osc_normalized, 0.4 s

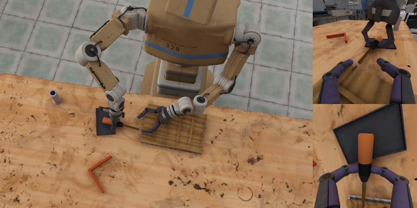R 459 -284 20, 14 -2 -99, -98 11 -14, 23, tips 0 -20 130, 0 19 130. L 446 -157 49, 42 -84 -35, -90 -44 0, 59, tips 0 38 146, 0 -37 147. Base. Camera 995 -35 1742, -37 -4 -93, -16 99 2

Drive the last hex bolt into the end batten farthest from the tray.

[-0.007, 0.006, 0.000, -0.001, 0.000, -0.012, 0.86, 0.000, 0.000, 0.000, 0.000, 0.000, 0.000, -0.003, -0.001, -0.002, 0.000, 0.000, 0.000, 0.07, 0.000, 0.000, 0.000, 0.000, 0.000, 0.000, 0.000, 0.000, 0.000]
